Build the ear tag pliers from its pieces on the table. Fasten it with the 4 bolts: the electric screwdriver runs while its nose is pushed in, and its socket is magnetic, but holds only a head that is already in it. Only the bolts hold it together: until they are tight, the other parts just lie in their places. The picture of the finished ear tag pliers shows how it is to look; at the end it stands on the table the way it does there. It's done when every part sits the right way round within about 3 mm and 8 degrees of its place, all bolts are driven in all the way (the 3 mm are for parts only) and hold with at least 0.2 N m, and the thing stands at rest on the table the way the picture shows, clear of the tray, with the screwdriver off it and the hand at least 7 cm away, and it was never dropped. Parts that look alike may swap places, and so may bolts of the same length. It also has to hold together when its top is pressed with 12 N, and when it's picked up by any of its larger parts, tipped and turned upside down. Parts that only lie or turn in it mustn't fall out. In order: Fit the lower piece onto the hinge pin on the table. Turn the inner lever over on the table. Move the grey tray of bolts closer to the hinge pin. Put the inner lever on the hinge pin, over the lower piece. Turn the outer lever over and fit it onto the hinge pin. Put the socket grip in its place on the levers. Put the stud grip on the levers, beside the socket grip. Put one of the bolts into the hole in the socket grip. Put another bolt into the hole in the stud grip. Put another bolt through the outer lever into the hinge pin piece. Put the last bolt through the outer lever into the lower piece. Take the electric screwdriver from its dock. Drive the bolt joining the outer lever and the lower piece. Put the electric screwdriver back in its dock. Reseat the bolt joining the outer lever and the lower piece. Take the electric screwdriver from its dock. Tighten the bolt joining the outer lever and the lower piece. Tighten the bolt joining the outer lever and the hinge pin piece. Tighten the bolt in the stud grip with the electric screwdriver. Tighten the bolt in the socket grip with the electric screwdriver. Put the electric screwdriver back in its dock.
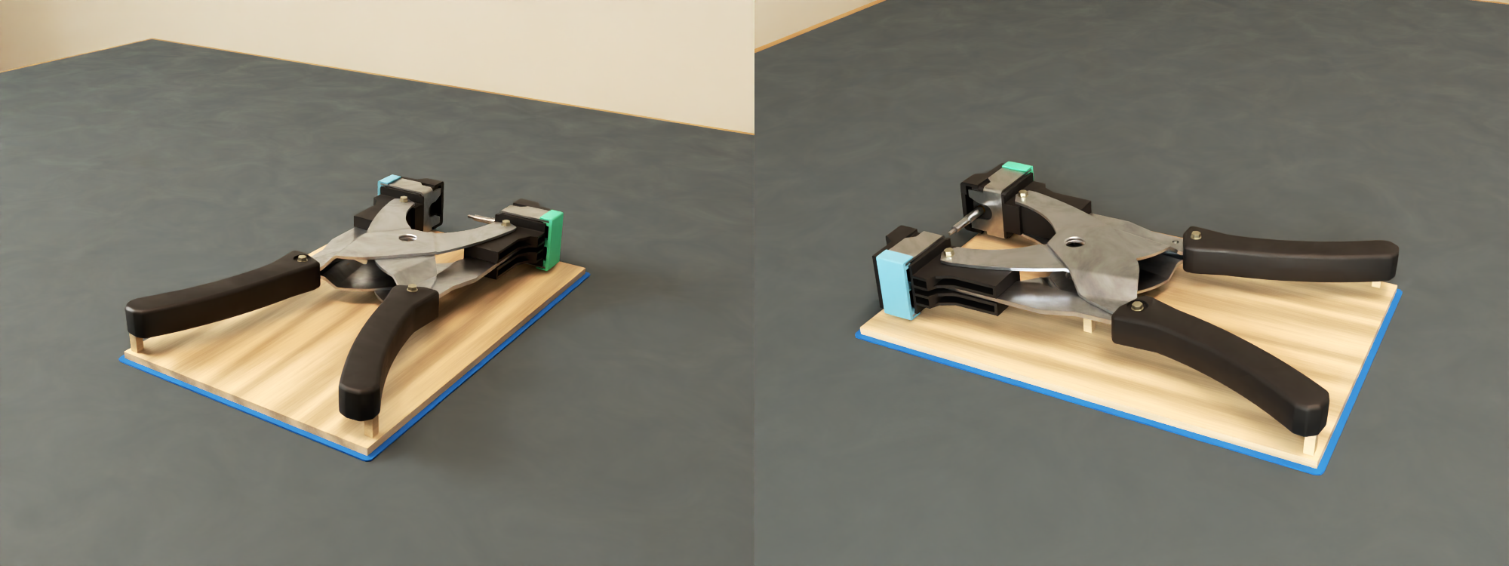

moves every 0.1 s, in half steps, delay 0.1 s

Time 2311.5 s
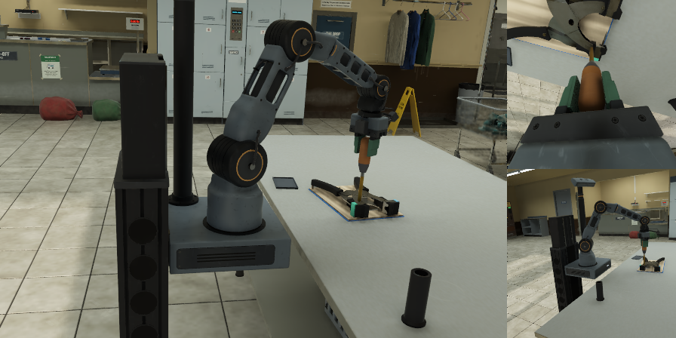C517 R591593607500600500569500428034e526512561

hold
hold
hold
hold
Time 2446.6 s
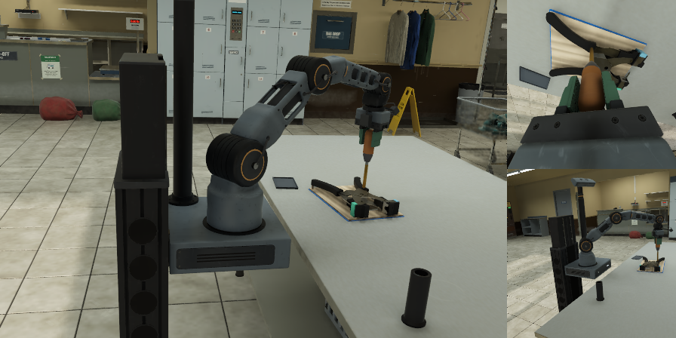C517 R602595644500600501570501429034e542535585

R500512500
hold
hold
hold
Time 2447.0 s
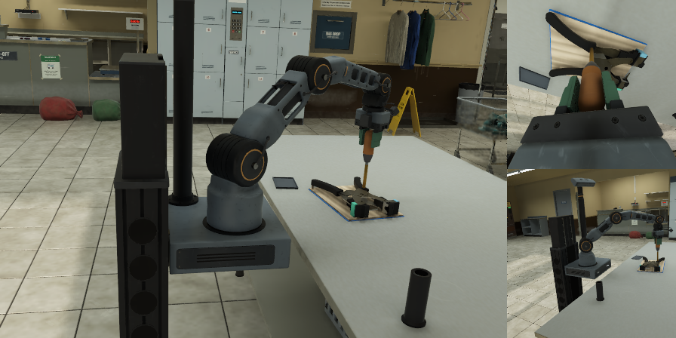C517 R602595644501600501570501429034e542535585

R500512500
hold
hold
hold
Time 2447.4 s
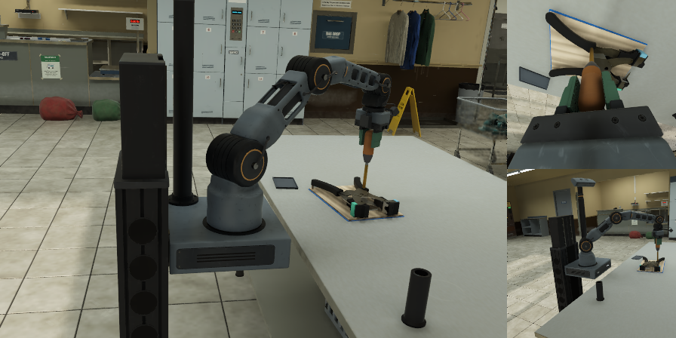C517 R602595644501600501570501429034e542535585

hold
hold
hold
hold
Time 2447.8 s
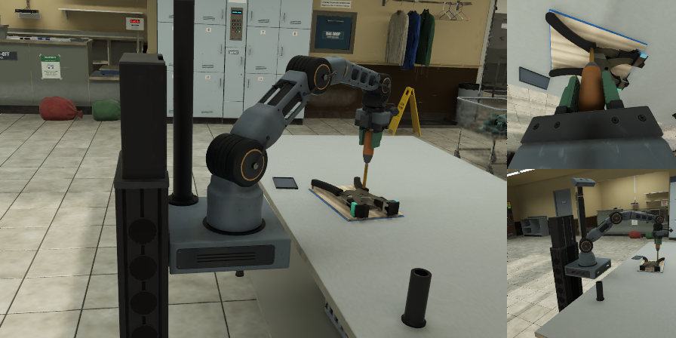C517 R602595644500600501570501429034e542535585

hold
hold
R500512500
hold
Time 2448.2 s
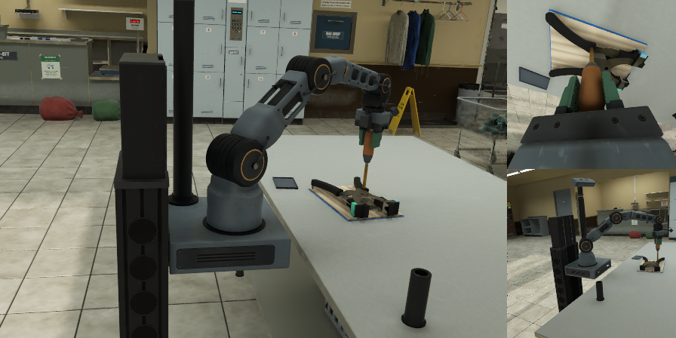C517 R602596644500600501570501429034e542535585

R500512500
R500512500
hold
R500514500
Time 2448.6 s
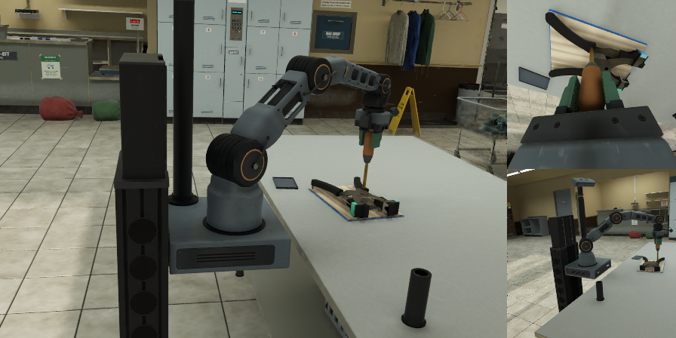C517 R602596644500600501570501429034e542535585

hold
hold
hold
hold
